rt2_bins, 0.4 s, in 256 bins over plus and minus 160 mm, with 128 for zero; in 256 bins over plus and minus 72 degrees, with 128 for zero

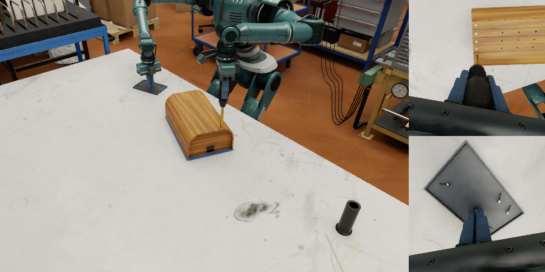R 419 -213 784, 0 1 -100, -99 17 0, 2. L 497 366 1020, 0 0 -100, -60 -80 0, 31. Base. Camera 1225 1058 1586, -54 -59 -60, -74 67 1

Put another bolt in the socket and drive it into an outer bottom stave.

0 128 128 128 128 128 128 247 128 128 132 128 128 128 255 128 128 128
